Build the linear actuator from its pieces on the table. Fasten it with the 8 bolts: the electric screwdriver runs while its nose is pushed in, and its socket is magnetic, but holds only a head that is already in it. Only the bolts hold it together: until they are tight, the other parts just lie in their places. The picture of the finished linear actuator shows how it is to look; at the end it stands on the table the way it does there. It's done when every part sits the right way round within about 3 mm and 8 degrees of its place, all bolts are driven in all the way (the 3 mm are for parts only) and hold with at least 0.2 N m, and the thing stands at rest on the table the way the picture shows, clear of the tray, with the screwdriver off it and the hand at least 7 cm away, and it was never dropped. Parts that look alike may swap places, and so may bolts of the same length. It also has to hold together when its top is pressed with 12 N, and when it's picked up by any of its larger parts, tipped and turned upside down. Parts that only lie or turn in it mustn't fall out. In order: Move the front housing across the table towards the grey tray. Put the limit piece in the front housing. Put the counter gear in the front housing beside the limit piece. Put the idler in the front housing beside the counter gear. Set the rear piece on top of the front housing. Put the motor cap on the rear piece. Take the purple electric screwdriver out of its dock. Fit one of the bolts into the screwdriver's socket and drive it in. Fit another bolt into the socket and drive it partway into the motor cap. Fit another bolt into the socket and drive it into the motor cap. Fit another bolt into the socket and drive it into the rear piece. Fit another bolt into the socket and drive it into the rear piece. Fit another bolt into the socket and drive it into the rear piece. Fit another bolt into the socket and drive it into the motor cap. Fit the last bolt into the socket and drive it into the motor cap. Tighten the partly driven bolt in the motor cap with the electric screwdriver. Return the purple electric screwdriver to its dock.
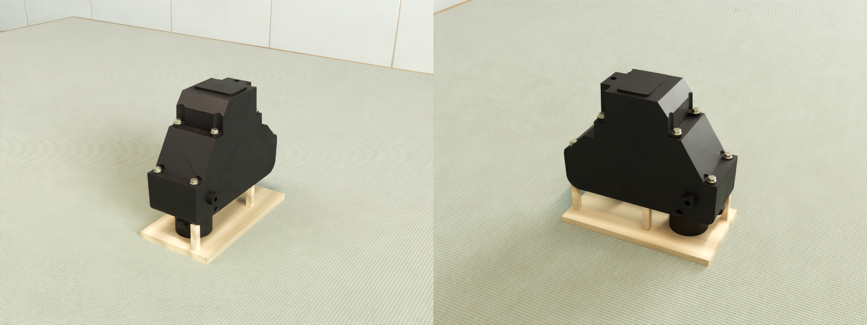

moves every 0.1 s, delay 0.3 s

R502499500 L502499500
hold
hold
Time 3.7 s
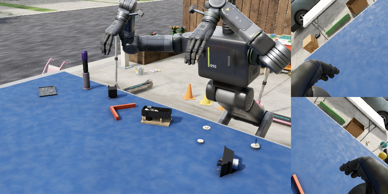C521 R461582618500600500433501426096t515488623i521606624m504606625r487607622l472604602e478590690 L546574547500600500567500574096t515512623i521394624m504394625r487393622l472396602e616568527

R501498500
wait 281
R502497501 L502497501
R503490501e502488506 L502490501
R503480502499500501500e505475510 L503481502499500501500
R503471502e507465512 L503472502
R503469502e508462510 L503469502
R502469500e507461507 L502469500e498479508
R500470498e507463506 L500471498e496482508
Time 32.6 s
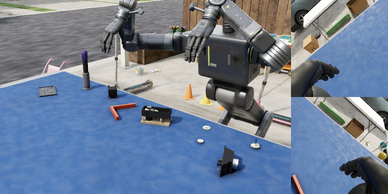C521 R462579618500600500433500426096t515488623i521606624m504606625r487607622l472604602e478586691 L546570547500600500567500574096t515512623i521394624m504394625r487393622l472396602e617564528

R499474498e506467504 L499475498
R500480498500500500500e505474503 L500480498
R501489499 L501489499501500500500e499492503
R501496499500500500500e502493501 L501496499
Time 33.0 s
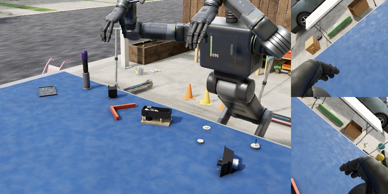C521 R462566619500600500433500426096t515488623i521606624m504606625r487607622l472604602e481570695 L546558547500600499567501574096t515512623i521394624m504394625r487393622l472396602e617555532

L501501499e496505501
R501497500500500500500
hold
hold
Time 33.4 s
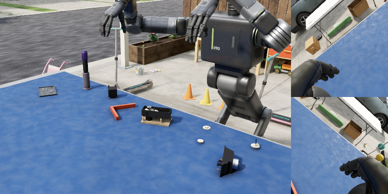C521 R462562618500600500433500426096t515488623i521606624m504606625r487607622l472604602e482564696 L546553547500600500567499574096t515512623i521394624m504394625r487393622l472396602e618550533

hold
R502498500
hold
hold
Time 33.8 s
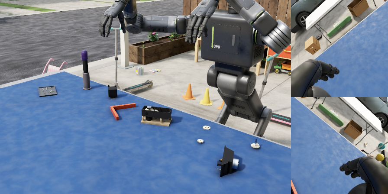C521 R461562618500600500433500426096t515488623i521606624m504606625r487607622l472604602e483563696 L545553546500600500567500574096t515512623i521394624m504394625r487393622l472396602e617551533

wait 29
B500499500
B500495500
B500489500
B500483500
B500476500
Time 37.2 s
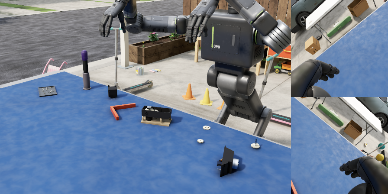C521 R461561618500600500433500426096t515488623i521606624m504606625r487607622l472604602e483563696 L545553547500600500567500574096t515512623i521394624m504394625r487393622l472396602e617550533

B500469500
B500463500
B500459499
B500454499
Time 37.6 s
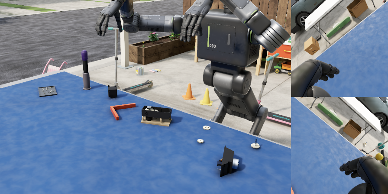C521 R456561623500600500433500426096t515488623i521606624m504606625r487607622l472604602e478563701 L540553552500600500567500574096t515512623i521394624m504394625r487393622l472396602e612550538

B500449500
B500445500
B500442499
B500439499
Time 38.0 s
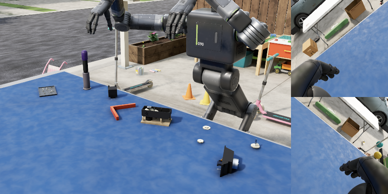C521 R442561636500600500433500426096t515488623i521606624m504606625r487607622l472604602e465563713 L526553564500600500568500574096t515512623i521394624m504394625r487393622l472396602e599550549

B500436500
B500435500
B500435500
B500434499
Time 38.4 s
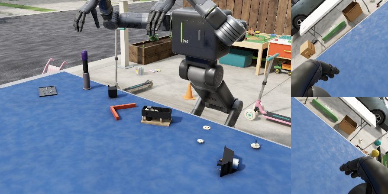C521 R423561653500600500432500426096t515488623i521606624m504606625r487607622l472604602e447563729 L507553582500600500568500574096t515512623i521394624m504394625r487393622l472396602e581550566

B499435499
B499435499
B500437500
B500440500
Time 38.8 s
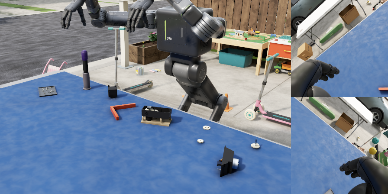C521 R402561672500600500432500426096t515488623i521606624m504606625r487607622l472604602e426563748 L486553601500600500568500574096t515512623i521394624m504394625r487393622l472396602e560550584

B500444500
B500447500
B500451500
B500456499
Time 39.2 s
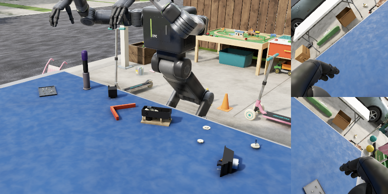C521 R382562690500600500432500426096t515488623i521606624m504606625r487607622l472604602e407563766 L466553619500600500568500573096t515512623i521394624m504394625r487393622l472396602e541550603

B500461499
B500467500
B500473500
B500480500
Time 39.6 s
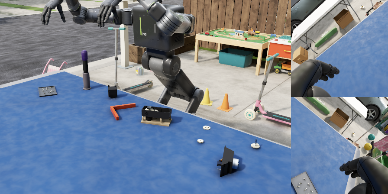C521 R368561704500600500432500426096t515488623i521606624m504606625r487607622l472604602e391563780 L451553632500600500568500573096t515512623i521394624m504394625r487393622l472396602e525550617

B500486500
B500492500
hold
hold
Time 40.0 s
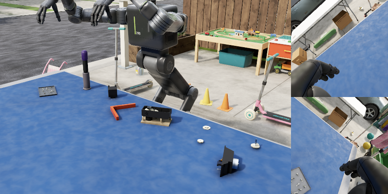C521 R360562711500600500432500426096t515488623i521606624m504606625r487607622l472604602e382563789 L443553639500600500568500573096t515512623i521394624m504394625r487393622l472396602e516551625

hold
hold
hold
hold
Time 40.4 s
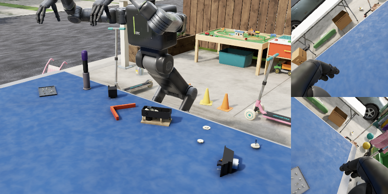C521 R359561712500600500432500426096t515488623i521606624m504606625r487607622l472604602e381563790 L443553640500600500568500573096t515512623i521394624m504394625r487393622l472396602e515551626

hold
hold
hold
hold
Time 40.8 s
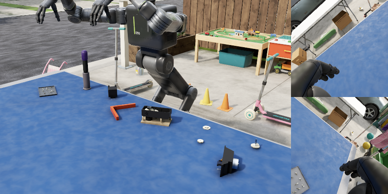C521 R359561712500600500432500426096t515488623i521606624m504606625r487607622l472604602e381563790 L442553640500600500568500573096t515512623i521394624m504394625r487393622l472396602e514550626

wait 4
R502499499499500499500
R505500497498500498500
R508502494496500495500
R512504489494500492500
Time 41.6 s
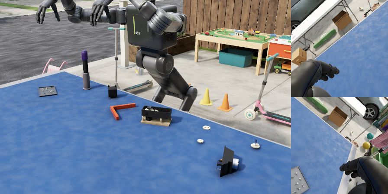C521 R359561712500600500432500426096t515488623i521606624m504606625r487607622l472604602e381563790 L443553640500600500568500573096t515512623i521394624m504394625r487393622l472396602e514550626

R515505486492500489500
R519506483490500485500e500506501
R523506480489501481500
R527505479487502477500
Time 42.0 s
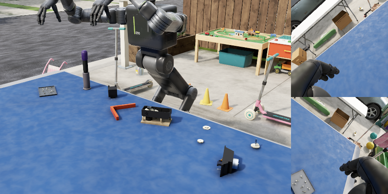C521 R361563709507600495432501426096t515488623i521606624m504606625r487607622l472604602e381564790 L443553640500600500568500573096t515512623i521394624m504394625r487393622l472396602e514550626

R531502477486503473500e501511502
R533499478486504468500
R535494479486505463500e502513504
R535489480486506458500
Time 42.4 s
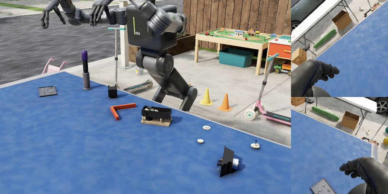C521 R371565701530593480432507427096t515488623i521606624m504606625r487607622l472604602e381568790 L443553640500600500568500573096t515512623i521394624m504394625r487393622l472396602e514551626

R532483481487507453500e503516505
R527478484488508448500
R519472487490509444500
R510469490493509440500e504517507
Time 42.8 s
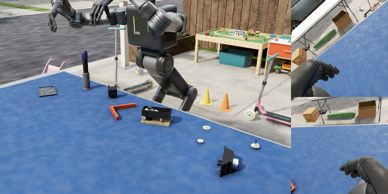C521 R385563692567563461435525428096t515488623i521606624m504606625r487607622l472604602e382573791 L443553640500600500568500573096t515512623i521394624m504394625r487393622l472396602e514550626

R499466493495508435500
R487464496497507431500
R476461498498507428500e505512508
R468460500499505428500
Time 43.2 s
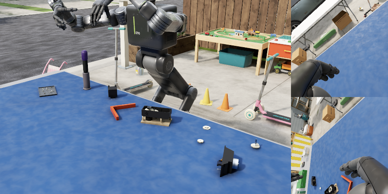C521 R393550685585496447458557429096t515488623i521606624m504606625r487607622l472604602e383580794 L443553640500600500568500573096t515512623i521394624m504394625r487393622l472396602e514550626

R464461503499504428500e503500509
R462465504499501428500
R463472505499499430500
R465483505499498431500
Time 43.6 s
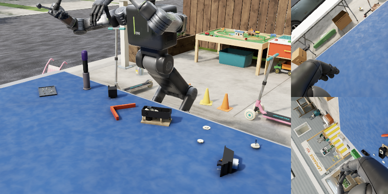C521 R383533684540429442516568428096t515488623i521606624m504606625r487607622l472604602e385584797 L443553640500600500568500573096t515512623i521394624m504394625r487393622l472396602e514550626

R467494505499497431500
R470507505498496430500
R474521504498496430500
R480533502499497432500
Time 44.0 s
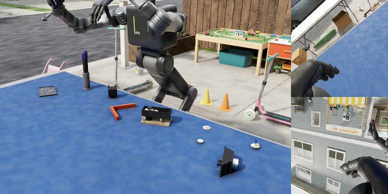C521 R365522686463427443565524427096t515488623i521606624m504606625r487607622l472604602e385582800 L443553640500600500568500573096t515512623i521394624m504394625r487393622l472396602e515550626

R487542501501498437500
R495547500503498443500
R502548500504499448500e501502502
R509548501505499451500
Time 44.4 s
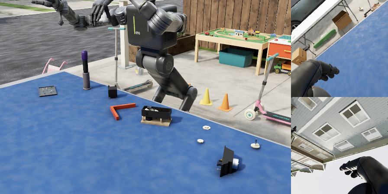C521 R352532687420486441558457431096t515488623i521606624m504606625r487607622l472604602e386579803 L443553640500600500568500573096t515512623i521394624m504394625r487393622l472396602e514550626

R515547502507499454500
R520544504508499457500
R525539505509499461500
R528535507509500464500e501503501
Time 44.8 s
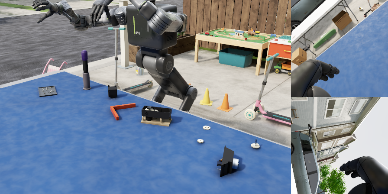C521 R351554687434546440516431430096t515488623i521606624m504606625r487607622l472604602e386579804 L443553640500600500568500573096t515512623i521394624m504394625r487393622l472396602e514550626

R529531508509500467500
R529527508509499470500
R528521509509499474500
R526517509509499477500
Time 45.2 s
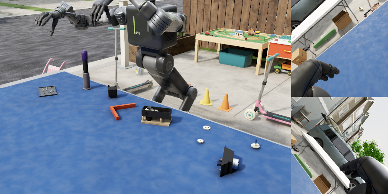C521 R361572690471580447479441422096t515488623i521606624m504606625r487607622l472604602e386579805 L443553640500600500568500573096t515512623i521394624m504394625r487393622l472396602e514550626

R524514509508499480500
R521511507507499484500
R517508506506499487500
R513505505505500491500
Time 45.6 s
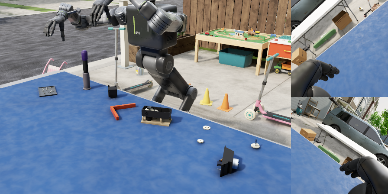C521 R373582693504590457461462416096t515488623i521606624m504606625r487607622l472604602e387579806 L443553640500600500568500573096t515512623i521394624m504394625r487393622l472396602e515550626

R509502504503500494500
hold
hold
hold
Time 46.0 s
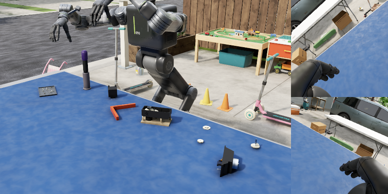C521 R380586696522591465456477413096t515488623i521606624m504606625r487607622l472604602e387579806 L443553640500600500568500573096t515512623i521394624m504394625r487393622l472396602e515550626

hold
hold
R502499500
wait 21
Lt500499500i500501500m500501500r500501500l500501500
L503501499t500494501i500506501m500507500r500507500l500505503
L506504496500499500500t500491501i500508501m500512500r500512500l500508504e508500497
L511509491500498500500t500492501i500507501m500505500r500505500e517499494
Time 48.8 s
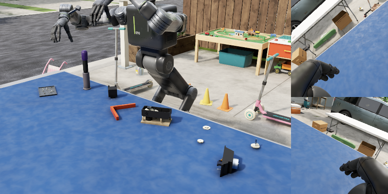C521 R382587697524591466455479413096t515488623i521606624m504606625r487607622l472604602e387579807 L443553640500600500568500573096t515512623i521394624m504394625r487393622l472396602e515550626

L516513486500497500500t500494500i500505500m500505500r500505500l500501501e526499492
L521520482500496500500t500494501i500503500m500501500l500501501e536499490
R502498500500500500500e500499500 L525526478500495501500t500487501i500506501m500504500e546496491
R502500500 L529533475500494500500t500501500i500501500m500501500e550500492
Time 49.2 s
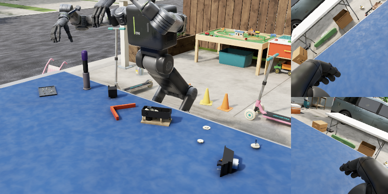C521 R382587697524591466455479413096t515488623i521606624m504606625r487607622l472604602e387580806 L445556638500600500567500575085t515503624i521403626m504403625r488402622l472403606e518550625

Re501497500 L531530475500494501500t500504499i500499500
L533533475500494500500e542516496
L532533473500494500500
L532529473500494500500
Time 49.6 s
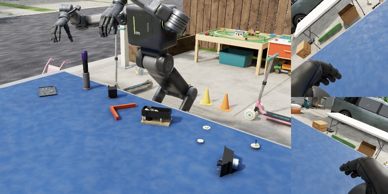C521 R382586697524591466455479413096t515488623i521606624m504606625r487607622l472604602e387579806 L454566629500600500561500579075t515496625i521408626m504406625r488405622l472404607e534550621

L532533474500494500500
L532532474500494500500
L532532472500494500500
L531532471500494500500
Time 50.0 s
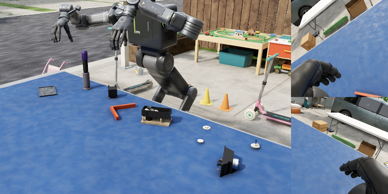C521 R382587697525591466455479413096t515488623i521606624m504606625r487607622l472604602e387579807 L467580618500600500554500584080t515501624i521406626m504406625r488405622l472404607e551557620

L530532472500493500500
L530532473500493500500
L530532473500494500500
L530532473500494500500
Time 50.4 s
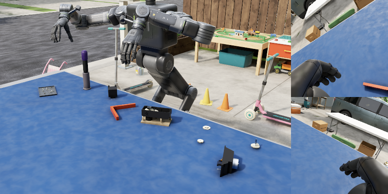C521 R382586697524591466455479413096t515488623i521606624m504606625r487607622l472604602e387579807 L479593607500600500547500588080t515501624i521406626m504406625r488405622l472404607e566564623

L530532473499494500500
L530533473499494500500
L530533475500494500500
L530533476500494500500
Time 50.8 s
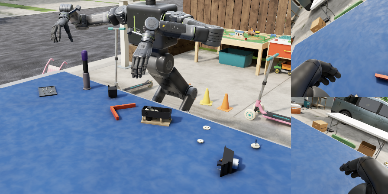C521 R382586697524591466455479413096t515488623i521606624m504606625r487607622l472604602e387579807 L491606596500600501539500592080t515501624i521406626m504406625r488405622l472404607e578567627

L529532479500494500500
L522530484499496500500
L512528491499497500500
L503523497
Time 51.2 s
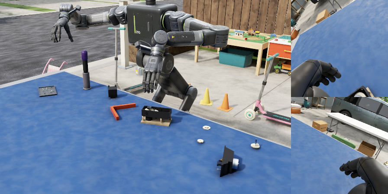C521 R382586697524591466455479413096t515488623i521606624m504606625r487607622l472604602e387579807 L503620586500600500532500595080t515501624i521406626m504406625r488405622l472404607e586569631

L500517499
L499509500
hold
R500499501
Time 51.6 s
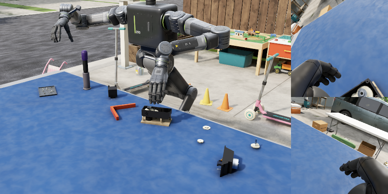C521 R382586696524591466455479413096t515488623i521606624m504606625r487607622l472604602e387579806 L507631582500600500528500596080t515501624i521406626m504406625r488405622l472404607e588571633

hold
hold
hold
hold
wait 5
